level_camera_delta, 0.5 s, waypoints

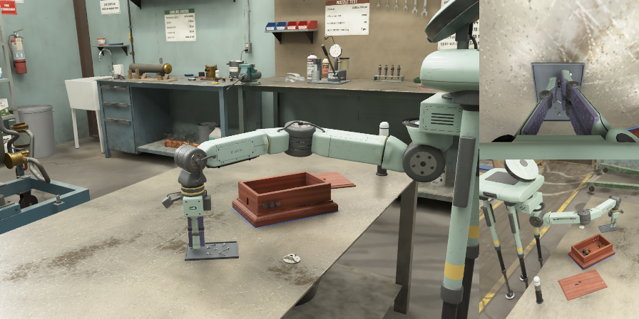R -140 568 1181, 1 100 1, -4 -1 100, 6. Base. Camera 1359, -1 27 96, 100 3 0

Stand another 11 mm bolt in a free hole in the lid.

R570426661500485499494
